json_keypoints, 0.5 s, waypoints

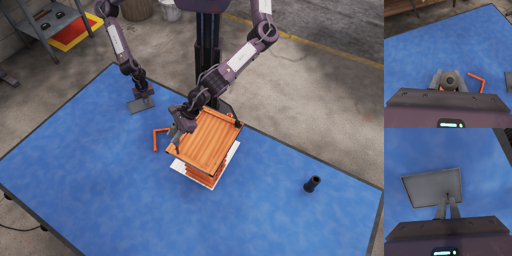R 334 -277 34, 0 1 -100, -56 83 0, 10. L 699 12 325, 39 -45 -80, -77 -64 -1, 29. Base. Camera 1208 247 1186, -54 -16 -83, -23 97 -4
{"right": {"points": [334.0, -277.3, 154.4, 342.5, -289.1, 34.3, 325.9, -264.4, 34.4]}, "left": {"points": [652.6, 66.0, 421.4, 680.1, -3.9, 324.8, 717.5, 27.5, 325.0]}, "base": [0.0, 0.0, 0.000]}

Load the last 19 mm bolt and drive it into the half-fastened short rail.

{"right": {"points": [334.2, -276.8, 135.0, 342.7, -288.5, 15.0, 326.1, -263.7, 15.1]}, "left": {"points": [652.0, 66.9, 415.3, 690.0, 5.8, 318.7, 705.4, 18.7, 318.7]}}
